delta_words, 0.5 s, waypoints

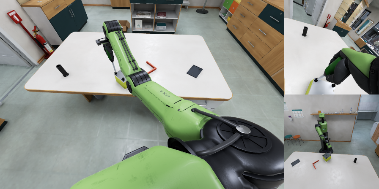R -207 421 591, 1 100 0, -57 0 82, 28, tips 14 24 124, 23 67 126, 5 67 125, -10 43 56. Base. Head -22 56. Camera 1435, 0 83 56, 100 0 0

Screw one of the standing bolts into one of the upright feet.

R left 1 near 1 close 15t503532488i498483495m501485494r500500500 B500500500 E500499
